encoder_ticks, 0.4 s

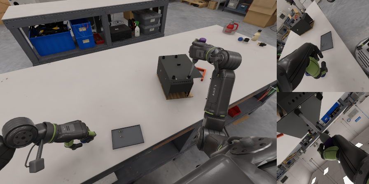R joints 21 25 38 111 -149 69 66, 501 -580 297, 60 -79 -9, 75 60 -27, 0, tips 35 64 103, 20 39 66, 5 37 67, -9 32 64, -23 34 64. L joints 46 42 -58 116 77 -66 -25, 376 62 92, 0 -4 -100, -10 99 -4, 5, tips 18 -33 106, 18 -62 108, 7 -43 74, -10 -41 66, -21 -39 59. Torso joints 396. Base. Head -26 46. Camera 94 -37 606, 62 -31 -72, -44 -90 0
2291,2337,2484,3306,357,2835,2804,0,35,64,103,20,39,66,5,37,67,-9,32,64,-23,34,64,2573,2529,1388,3366,2924,1293,1766,5,18,-33,106,18,-62,108,7,-43,74,-10,-41,66,-21,-39,59,396,0,0,2048,1749,2571

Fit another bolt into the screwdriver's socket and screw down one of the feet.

2291,2337,2482,3310,355,2839,2808,0,34,65,102,21,47,57,5,46,58,-10,43,52,-22,39,46,2573,2529,1388,3366,2924,1293,1766,5,18,-32,106,18,-62,107,7,-43,75,-10,-41,66,-21,-39,60,396,0,0,2048,1751,2571
